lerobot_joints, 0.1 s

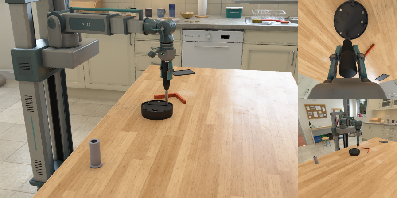R joints 13 90 68 68 1 -90 110, 630 -130 190, 0 1 -100, -84 54 0, 33. Torso joints 685. Base. Camera 954 -1681 674, -24 90 -36, 97 25 -2
{"j1.pos": 12.9, "j2.pos": 90.2, "j3.pos": 67.7, "j4.pos": 67.7, "j5.pos": 0.6, "j6.pos": -90.4, "j7.pos": 109.7, "grip.pos": 34, "t1.pos": 685.0, "forward.pos": 0.0, "left.pos": 0.0, "turn_left.pos": 0.0}

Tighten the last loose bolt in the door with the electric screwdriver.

{"j1.pos": 16.3, "j2.pos": 89.9, "j3.pos": 53.8, "j4.pos": 53.8, "j5.pos": 5.8, "j6.pos": -86.2, "j7.pos": 106.4, "grip.pos": 24, "t1.pos": 684.5, "forward.pos": 0.0, "left.pos": 0.0, "turn_left.pos": 0.0}
